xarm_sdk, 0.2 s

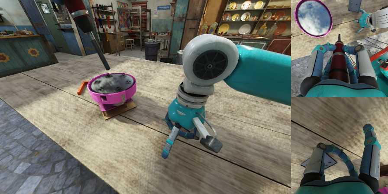R 339 -64 56, -1 0 -100, 54 84 0, 0, tips 0 -5 110, 75 0 122, 0 6 110, -76 0 122. L 375 166 358, 1 -24 -97, 21 -95 23, 23, tips 0 18 122, 20 0 123, 0 -18 122, -16 0 123. Base. Head 7 37. Camera 163 11 315, 80 10 -60, 13 -99 0
right.set_servo_cartesian([339.2, -64.3, 56.2, -179.9, -0.3, 147.3])
right.set_gripper_position(0)
right.move_thumb(0.0, -5.2, 110.4)
right.move_index(75.0, 0.0, 122.1)
right.move_middle(0.0, 6.0, 110.3)
right.move_ring(-76.2, 0.0, 121.9)
left.set_servo_cartesian([374.9, 165.7, 358.2, 166.5, 2.0, 12.0])
left.set_gripper_position(153)
left.move_thumb(0.0, 18.0, 122.2)
left.move_index(20.2, 0.0, 122.6)
left.move_middle(0.0, -18.1, 122.1)
left.move_ring(-16.5, 0.0, 122.6)
base.move(0.0, 0.0, 0.0)
head.move(7.2, 36.7)

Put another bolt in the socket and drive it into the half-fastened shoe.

right.set_servo_cartesian([344.2, -66.1, 61.0, -179.8, -0.2, 120.1])
right.move_thumb(0.0, 1.6, 105.2)
right.move_index(75.1, 0.0, 122.1)
right.move_middle(0.0, -3.9, 102.0)
right.move_ring(-75.8, 0.0, 122.1)
left.set_servo_cartesian([374.1, 154.5, 347.5, 164.0, 1.2, 9.5])
left.set_gripper_position(52)
left.move_thumb(2.0, -5.0, 108.2)
left.move_index(-16.9, 1.0, 95.6)
left.move_middle(10.0, 14.9, 99.1)
left.move_ring(11.5, 1.0, 103.6)
base.move(-0.1, 0.0, 0.0)
head.move(7.1, 36.7)
